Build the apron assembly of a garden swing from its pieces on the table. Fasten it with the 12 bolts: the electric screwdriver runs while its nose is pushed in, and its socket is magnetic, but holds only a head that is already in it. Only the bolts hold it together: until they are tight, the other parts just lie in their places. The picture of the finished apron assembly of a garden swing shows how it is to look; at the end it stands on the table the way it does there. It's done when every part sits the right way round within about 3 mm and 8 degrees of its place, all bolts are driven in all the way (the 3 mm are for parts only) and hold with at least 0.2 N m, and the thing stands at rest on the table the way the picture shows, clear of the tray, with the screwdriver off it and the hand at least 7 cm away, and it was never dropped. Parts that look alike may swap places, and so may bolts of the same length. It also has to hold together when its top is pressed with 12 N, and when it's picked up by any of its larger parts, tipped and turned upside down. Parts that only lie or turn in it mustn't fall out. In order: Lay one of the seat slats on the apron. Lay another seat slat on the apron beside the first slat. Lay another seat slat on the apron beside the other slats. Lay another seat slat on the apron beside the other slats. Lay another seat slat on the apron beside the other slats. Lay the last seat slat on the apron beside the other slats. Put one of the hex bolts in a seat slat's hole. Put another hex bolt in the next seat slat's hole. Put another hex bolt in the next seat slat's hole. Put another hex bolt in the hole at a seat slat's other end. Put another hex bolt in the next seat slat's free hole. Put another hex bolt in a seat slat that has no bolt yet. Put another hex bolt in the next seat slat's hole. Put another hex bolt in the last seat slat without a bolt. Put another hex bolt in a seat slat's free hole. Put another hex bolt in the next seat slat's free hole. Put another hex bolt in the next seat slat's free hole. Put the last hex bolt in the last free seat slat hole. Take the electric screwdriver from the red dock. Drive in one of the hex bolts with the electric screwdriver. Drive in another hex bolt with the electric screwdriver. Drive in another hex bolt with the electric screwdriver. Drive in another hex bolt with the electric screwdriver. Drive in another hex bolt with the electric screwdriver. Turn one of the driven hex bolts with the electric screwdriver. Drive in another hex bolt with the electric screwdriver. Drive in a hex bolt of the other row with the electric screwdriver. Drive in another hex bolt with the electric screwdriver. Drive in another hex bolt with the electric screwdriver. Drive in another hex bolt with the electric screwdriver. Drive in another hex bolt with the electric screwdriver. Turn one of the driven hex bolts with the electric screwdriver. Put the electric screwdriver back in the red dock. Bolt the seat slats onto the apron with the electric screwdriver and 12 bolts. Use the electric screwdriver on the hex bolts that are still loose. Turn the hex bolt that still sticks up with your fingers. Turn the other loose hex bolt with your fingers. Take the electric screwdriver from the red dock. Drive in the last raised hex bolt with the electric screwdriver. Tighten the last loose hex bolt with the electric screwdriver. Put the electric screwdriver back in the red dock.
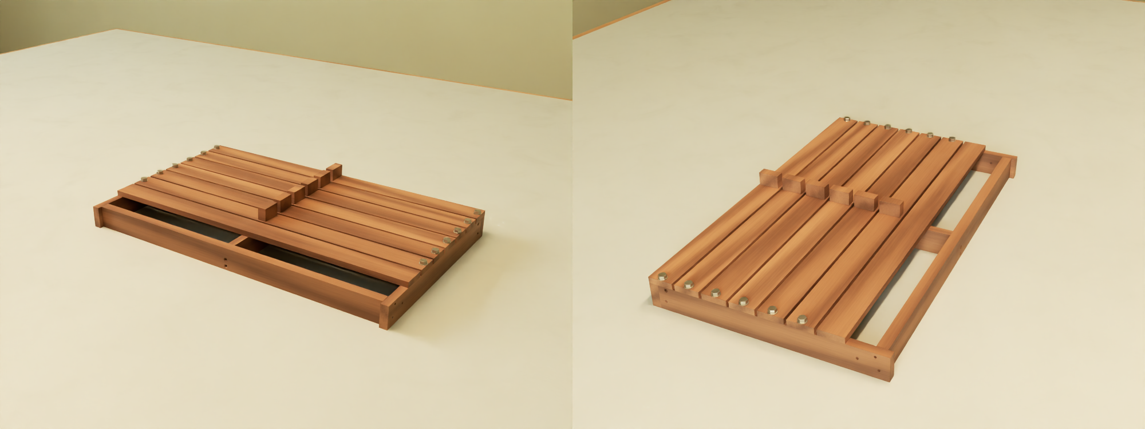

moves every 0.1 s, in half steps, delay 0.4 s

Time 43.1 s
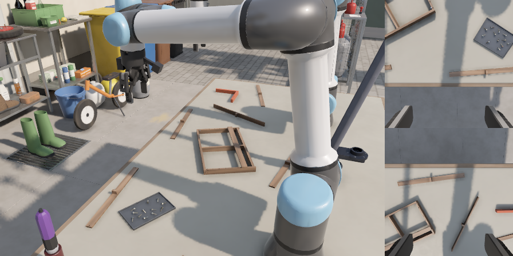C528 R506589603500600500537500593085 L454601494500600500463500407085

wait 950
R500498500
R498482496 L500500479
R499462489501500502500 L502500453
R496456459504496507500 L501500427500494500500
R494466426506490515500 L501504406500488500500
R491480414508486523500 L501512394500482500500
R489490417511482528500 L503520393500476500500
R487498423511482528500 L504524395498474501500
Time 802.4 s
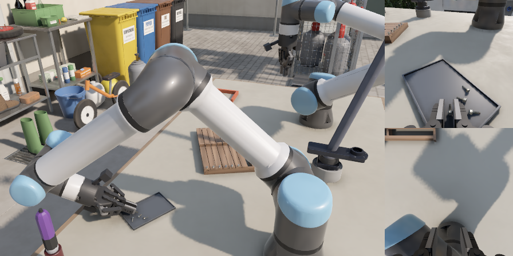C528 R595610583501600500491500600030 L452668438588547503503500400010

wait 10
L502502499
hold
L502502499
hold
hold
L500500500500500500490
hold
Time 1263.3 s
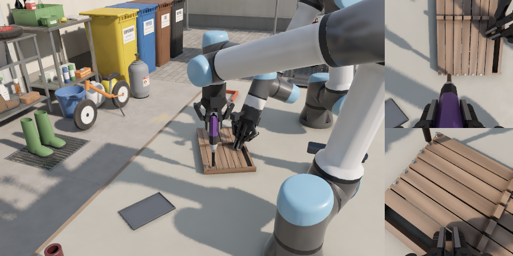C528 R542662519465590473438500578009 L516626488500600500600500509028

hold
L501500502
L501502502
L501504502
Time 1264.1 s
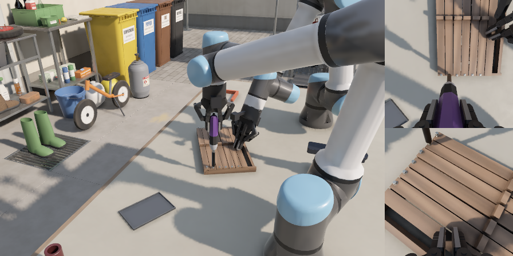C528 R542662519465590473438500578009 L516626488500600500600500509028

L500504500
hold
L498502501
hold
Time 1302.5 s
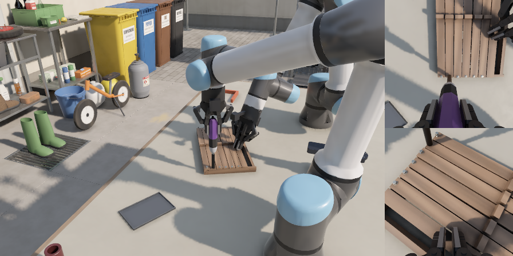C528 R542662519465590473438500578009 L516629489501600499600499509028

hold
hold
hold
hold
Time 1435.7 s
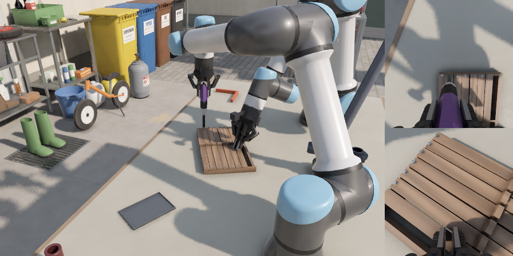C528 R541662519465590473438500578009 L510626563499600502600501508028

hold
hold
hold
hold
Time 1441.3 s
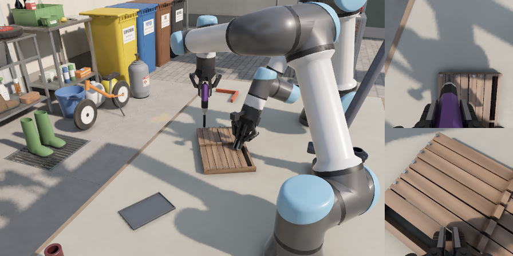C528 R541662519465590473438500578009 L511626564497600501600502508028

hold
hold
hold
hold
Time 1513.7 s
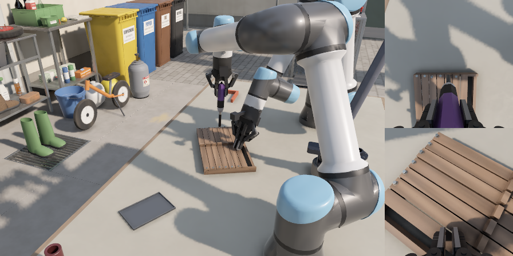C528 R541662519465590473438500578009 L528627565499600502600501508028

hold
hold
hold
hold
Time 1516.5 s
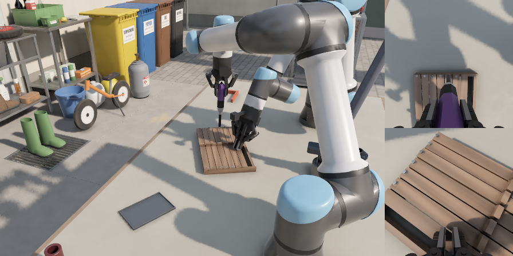C528 R541662519465590473438500578009 L528627565499600502600501508028

L500512500
L500512500
L500512500
L500514500
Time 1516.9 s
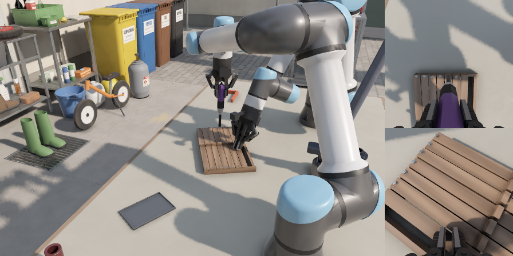C528 R541662519465590473438500578009 L528628565499600502600501508028

hold
L500514500
hold
L500514500
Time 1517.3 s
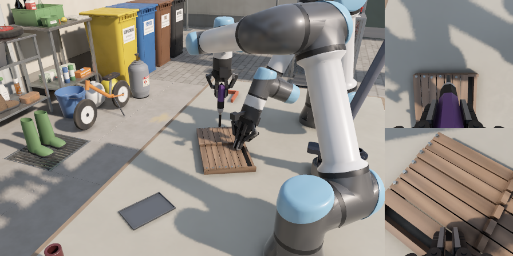C528 R541662519465590473438500578009 L528628565499600502600501508028

hold
L500516500
hold
L500514500
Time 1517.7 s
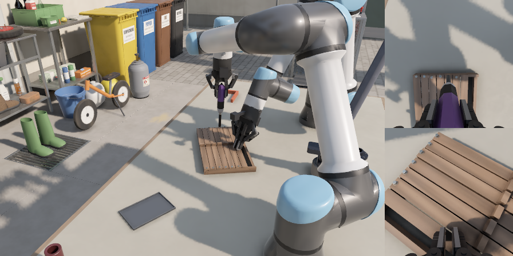C528 R541662519465590473438500578009 L528628565499600502600501508028

hold
hold
L500514500
L500516500
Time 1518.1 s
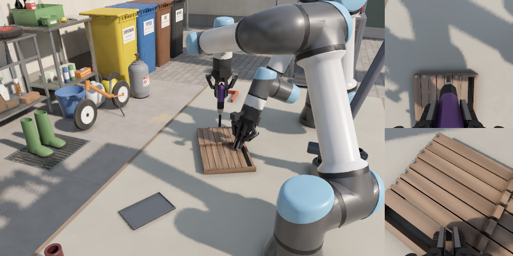C528 R541662519465590473438500578009 L528628565499600501600501508028

hold
hold
hold
hold
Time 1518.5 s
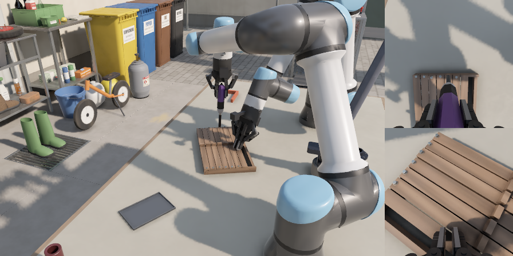C528 R541662519465590473438500578009 L528628565499600501600501508028

hold
hold
hold
hold
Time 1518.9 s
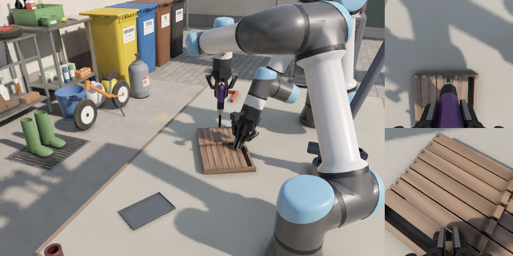C528 R541662519465590473438500578009 L528628565499600501600501508028

hold
hold
hold
L500514500
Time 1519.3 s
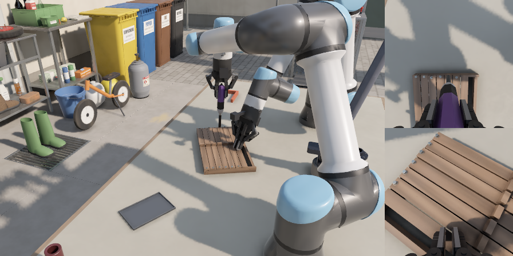C528 R541662519465590473438500578009 L528629565499600501600501508028

hold
hold
hold
hold
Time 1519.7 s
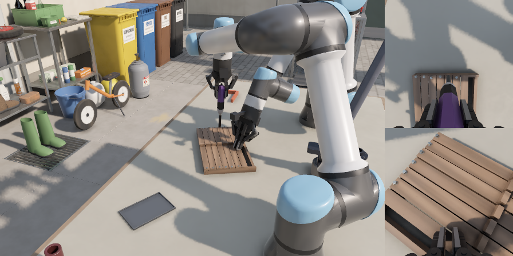C528 R541662519465590473438500578009 L528629565499600501600501508028

L500514500
hold
hold
hold
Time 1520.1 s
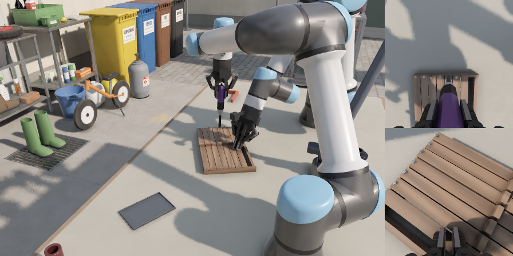C528 R541662519465590473438500578009 L528629565499600501600501508028

L500514500
hold
hold
hold
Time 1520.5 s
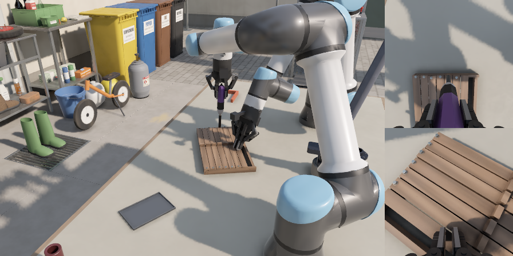C528 R541662519465590473438500578009 L528629565499600501600501508028

hold
hold
hold
hold
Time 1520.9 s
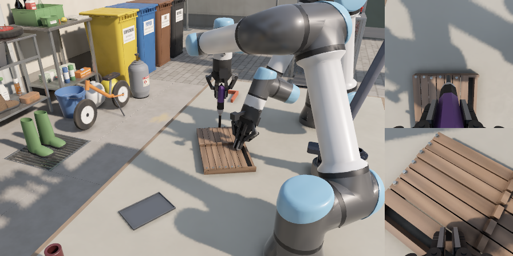C528 R541662519465590473438500578009 L528629565499600501600501508028

hold
hold
hold
hold
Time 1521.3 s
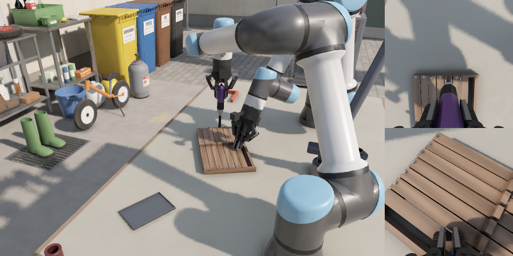C528 R541662519465590473438500578009 L528629565499600501600501508028

hold
hold
hold
hold
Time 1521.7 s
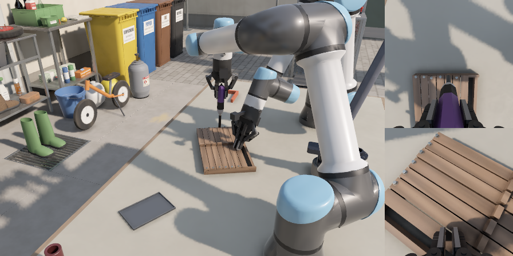C528 R541662519465590473438500578009 L528629565499600501600501508028

hold
hold
hold
hold
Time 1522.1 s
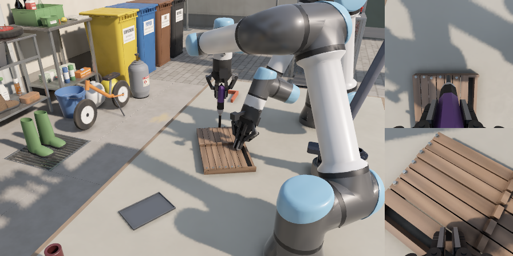C528 R541662519465590473438500578009 L528629565499600501600501508028

hold
hold
hold
hold
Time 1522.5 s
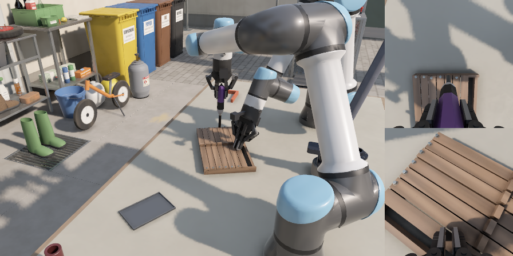C528 R541662519465590473438500578009 L528629565499600501600501508028

hold
hold
hold
hold
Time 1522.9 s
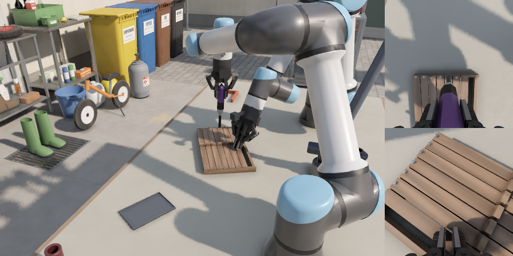C528 R541662519465590473438500578009 L528629565499600501600501508028

hold
hold
hold
hold
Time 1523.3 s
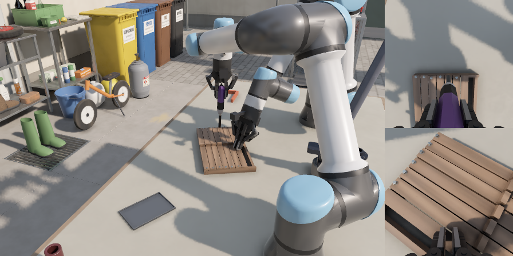C528 R541662519465590473438500578009 L528629565499600501600501508028

hold
hold
hold
hold
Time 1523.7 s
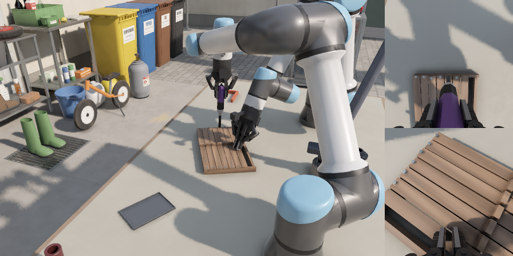C528 R541662519465590473438500578009 L528629565499600501600501508028

hold
hold
hold
hold
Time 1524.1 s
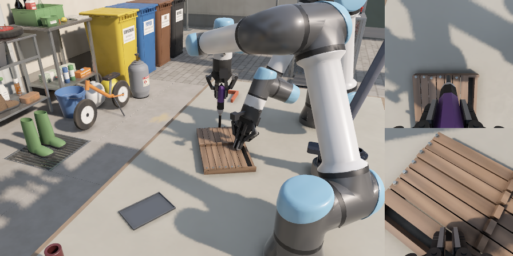C528 R541662519465590473438500578009 L528629565499600501600501508028

hold
hold
hold
hold
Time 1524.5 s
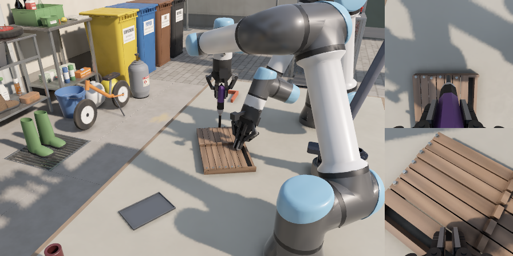C528 R541662519465590473438500578009 L528629565499600501600501508028

hold
hold
hold
hold
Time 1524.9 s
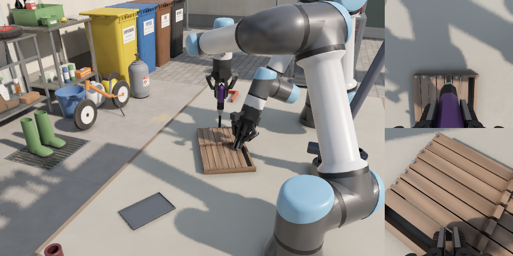C528 R541662519465590473438500578009 L528629565499600501600501508028

hold
hold
hold
hold
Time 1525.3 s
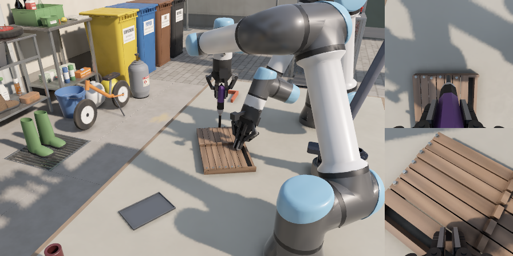C528 R541662519465590473438500578009 L528629565499600501600501508028

hold
hold
hold
hold
